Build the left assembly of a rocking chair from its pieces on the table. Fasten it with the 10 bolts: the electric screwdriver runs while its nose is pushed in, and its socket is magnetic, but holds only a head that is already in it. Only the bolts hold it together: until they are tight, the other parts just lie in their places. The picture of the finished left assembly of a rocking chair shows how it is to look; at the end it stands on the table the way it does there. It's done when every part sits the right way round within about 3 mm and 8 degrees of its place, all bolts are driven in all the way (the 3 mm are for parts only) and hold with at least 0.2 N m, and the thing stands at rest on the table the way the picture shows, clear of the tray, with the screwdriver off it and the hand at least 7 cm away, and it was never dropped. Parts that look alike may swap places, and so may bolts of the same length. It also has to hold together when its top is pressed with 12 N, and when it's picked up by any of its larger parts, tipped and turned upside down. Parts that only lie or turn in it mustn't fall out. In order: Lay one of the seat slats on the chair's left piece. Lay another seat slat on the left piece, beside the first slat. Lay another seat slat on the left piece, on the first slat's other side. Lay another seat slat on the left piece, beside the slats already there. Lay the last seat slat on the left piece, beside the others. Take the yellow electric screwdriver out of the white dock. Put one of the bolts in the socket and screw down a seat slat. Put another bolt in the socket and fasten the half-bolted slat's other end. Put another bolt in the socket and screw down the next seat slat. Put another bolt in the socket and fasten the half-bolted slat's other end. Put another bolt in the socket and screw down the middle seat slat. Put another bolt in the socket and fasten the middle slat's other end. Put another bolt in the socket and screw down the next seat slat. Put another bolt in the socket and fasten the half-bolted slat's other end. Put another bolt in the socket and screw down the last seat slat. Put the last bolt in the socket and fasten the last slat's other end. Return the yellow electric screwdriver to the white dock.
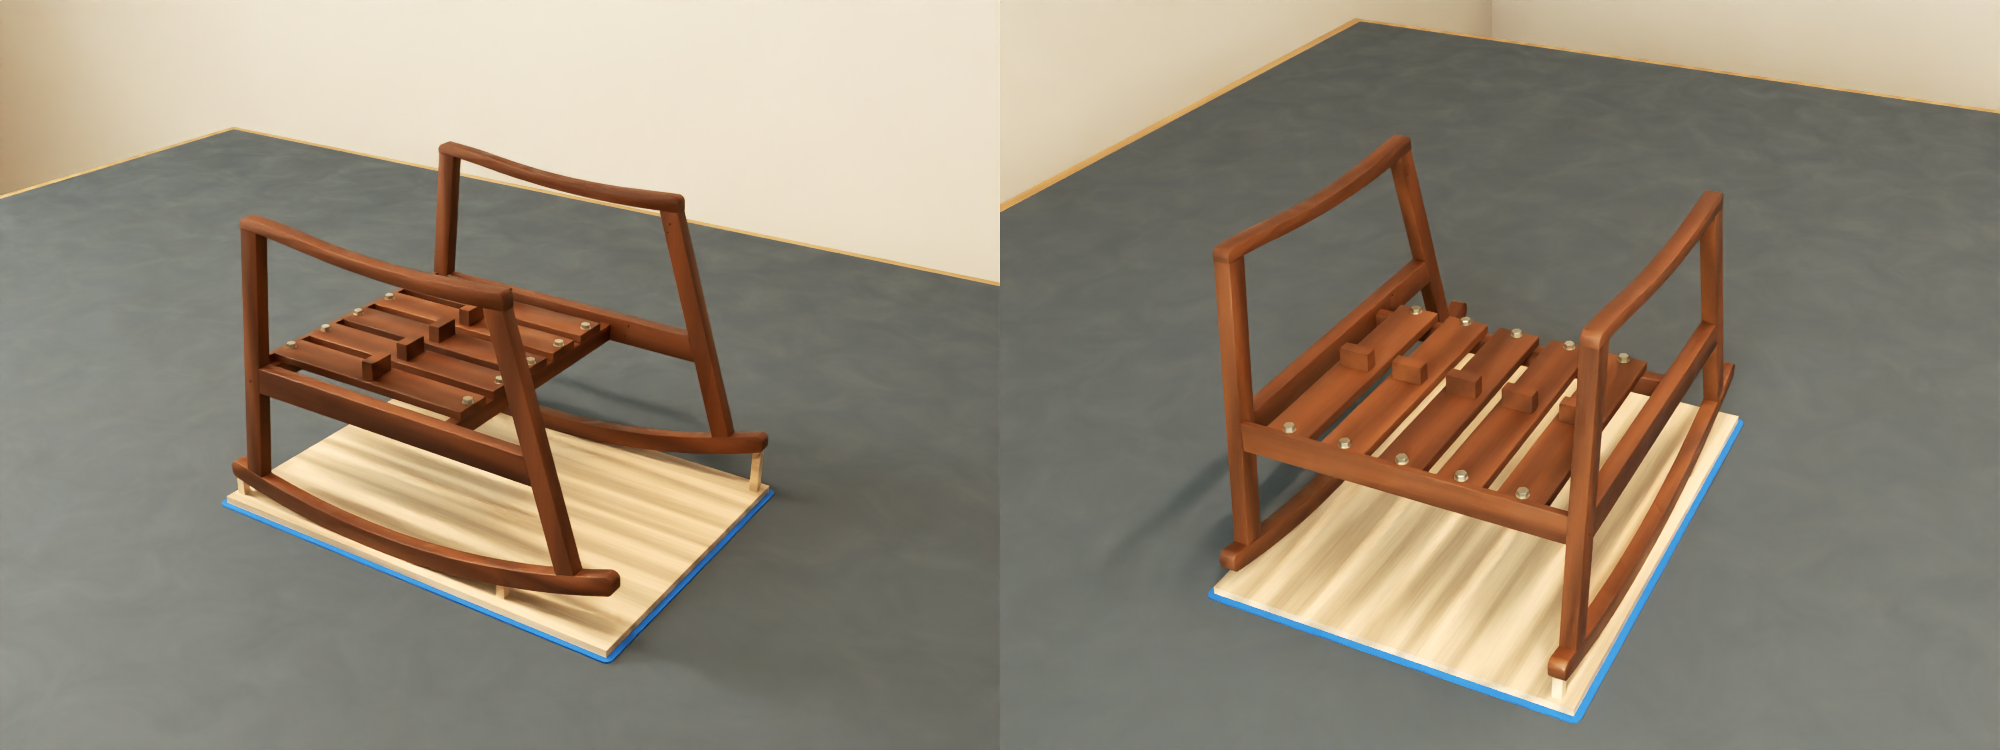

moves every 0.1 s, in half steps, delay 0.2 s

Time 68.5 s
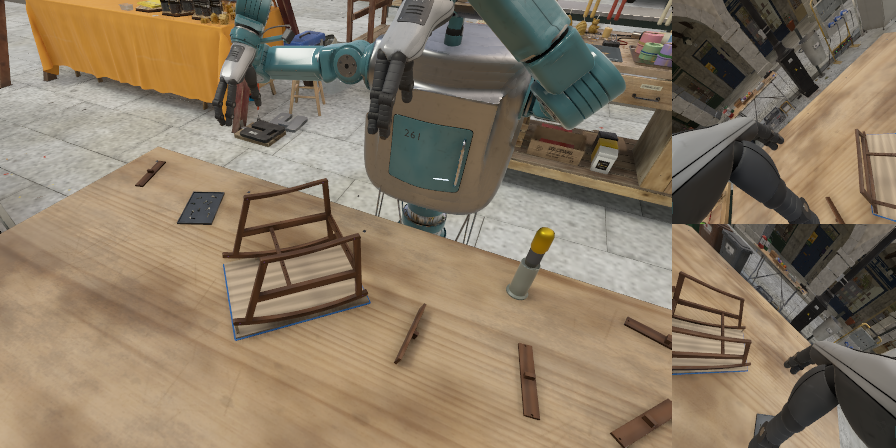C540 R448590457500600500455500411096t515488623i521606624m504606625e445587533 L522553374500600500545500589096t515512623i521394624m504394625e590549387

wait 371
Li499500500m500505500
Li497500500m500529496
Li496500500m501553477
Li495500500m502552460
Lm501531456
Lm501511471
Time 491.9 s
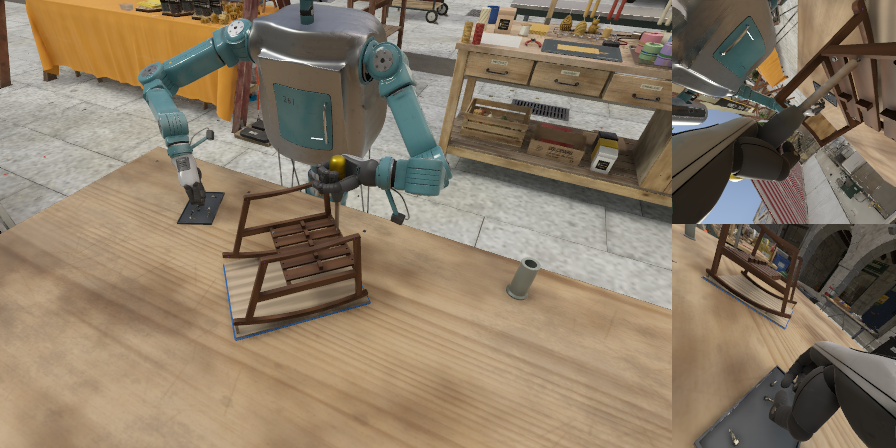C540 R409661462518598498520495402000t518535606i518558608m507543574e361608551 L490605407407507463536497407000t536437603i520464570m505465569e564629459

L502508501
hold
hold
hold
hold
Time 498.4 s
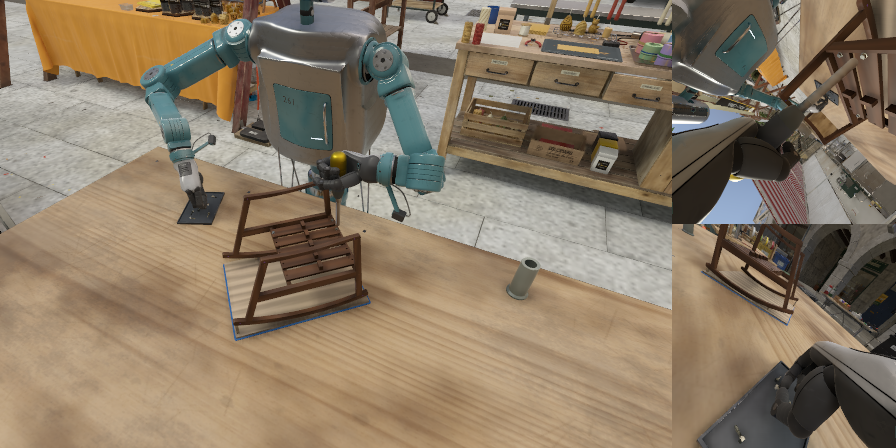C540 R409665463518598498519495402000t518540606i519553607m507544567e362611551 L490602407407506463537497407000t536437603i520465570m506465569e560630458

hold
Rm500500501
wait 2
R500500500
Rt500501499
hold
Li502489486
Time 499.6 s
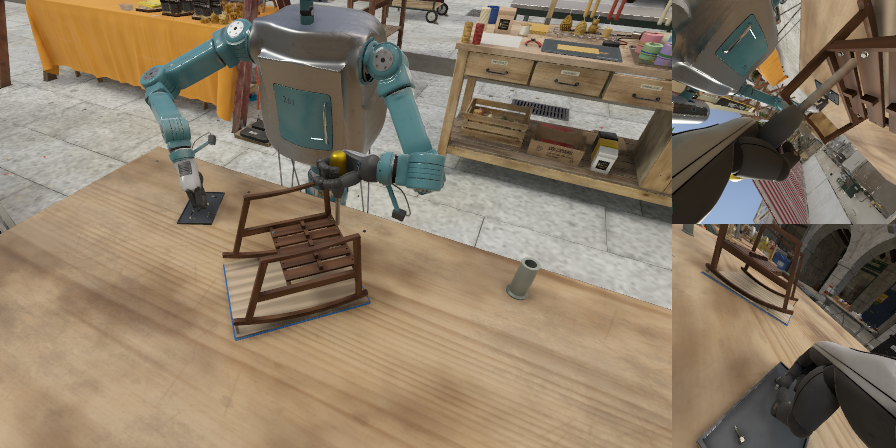C540 R409664462518598498519495402000t518540606i519553607m507544569e362611551 L490602407407506463536497407000t536437603i520464570m506465569e560630458

hold
hold
hold
Lm499488489
hold
hold
Lm500488489
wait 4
Li502490485m501488489
hold
hold
hold
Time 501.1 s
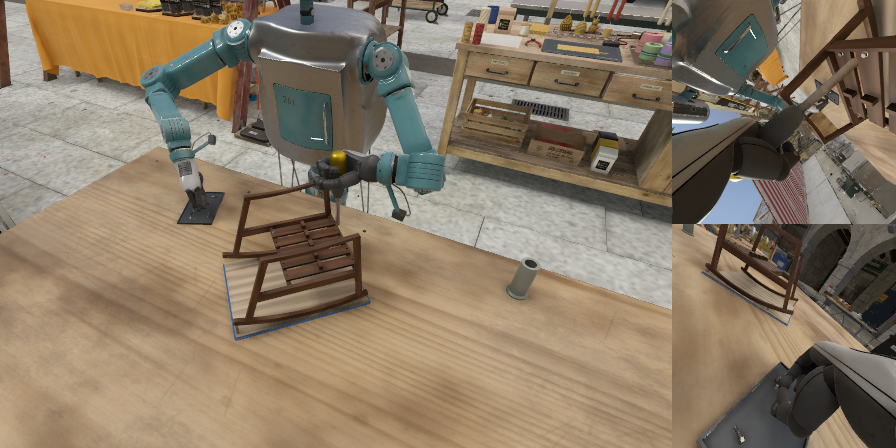C540 R409665462518598498519495402000t518540606i519553607m507544569e362611551 L490602407407506463536497407000t536437603i520464570m505465569e560630458

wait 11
Lm500488489
hold
hold
hold
hold
hold
Li503490485
Lm500488488
hold
hold
Li502490485
hold
hold
hold
hold
hold
hold
hold
hold
Lm499488489
hold
hold
Li502490485
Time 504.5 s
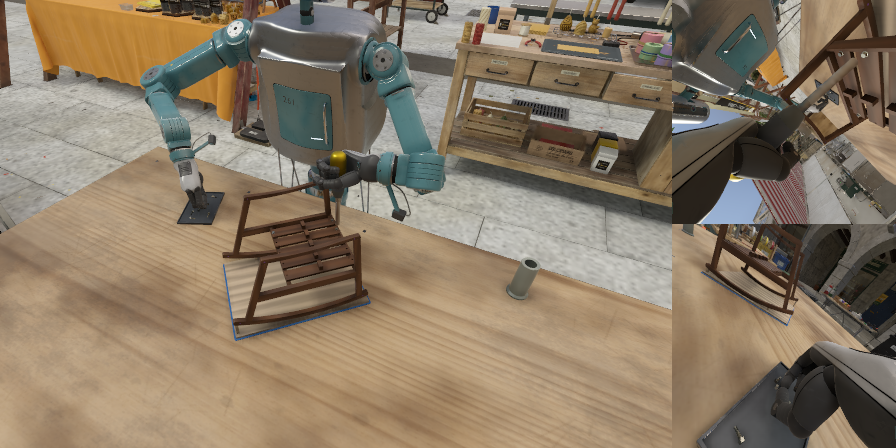C540 R409665462518598498519495402000t518540606i519553607m507544569e362611551 L490602407407506463536497407000t536437603i520464570m505465569e560630458

Lm500488489
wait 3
Lm501488489
hold
Li501490485
hold
hold
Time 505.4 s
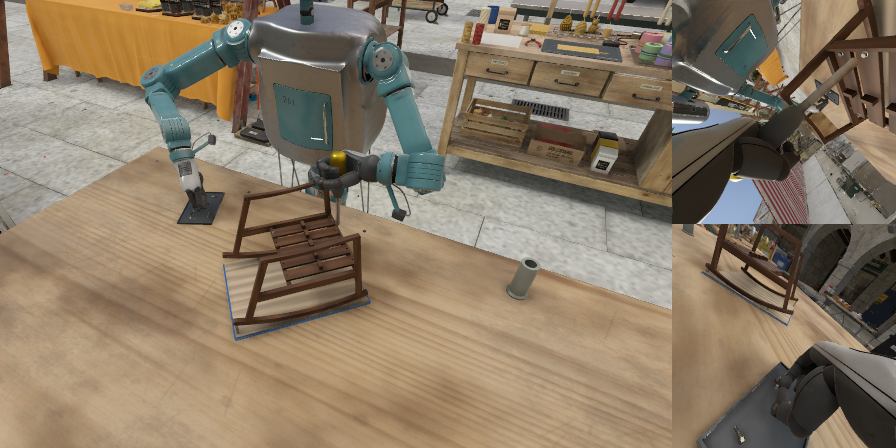C540 R409665462518598498519495402000t518540606i519553607m507544569e362611551 L490602407407506463536497407000t535437603i519464570m506465569e560630458

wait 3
Li502490485
hold
R503494499501500498500t500503498i500498499 L500496500m500488488
R509482499500500496500m500500499 L499488502
R518468496502500490500m500500498 L499478502
R533460491503502480500 L499470502
R543458488504504472500m500501498 L494464504
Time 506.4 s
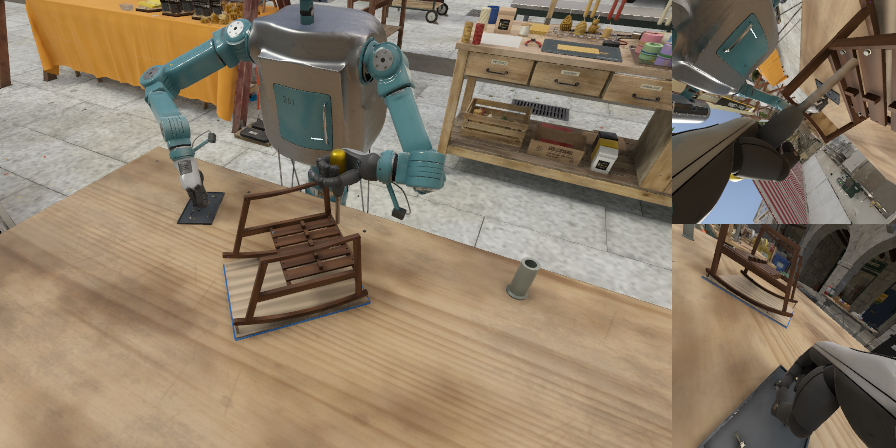C540 R411661462521598499519495402000t518540605i519553607m507544568e362610550 L490600407407506463536497407000t535437603i519464570m506465569e560630458

R540464489506504468500 L486456510
R533468491506502466500 L478450518
R529474492504502465500 L473450520500498500500
R527478491504502465500t500502499 L471452521
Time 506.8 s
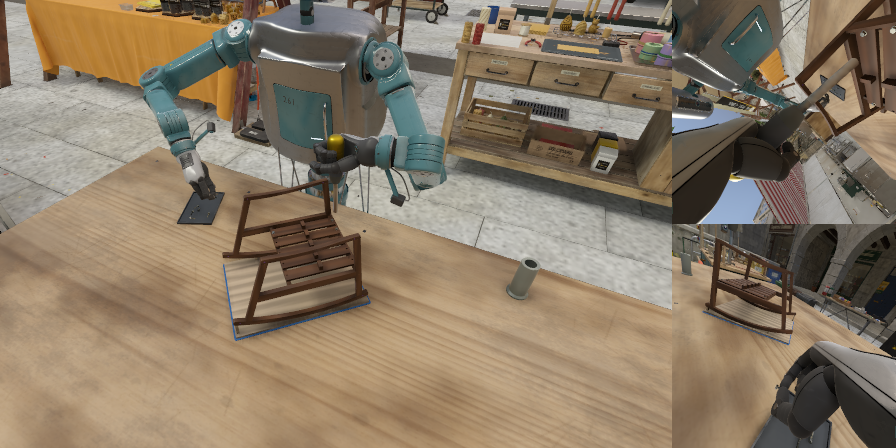C540 R420653460542591502515495401000t518540605i519553607m507545566e362610548 L487591409407506463537497407000t535437603i519464570m506465569e559627455

R524480492504504465500 L465450525500498500500
R522482491504504465500 L461454530i503490485
R522482493504502465500 L460458532502496501500
R521484495504502465500 L458466533502496501500
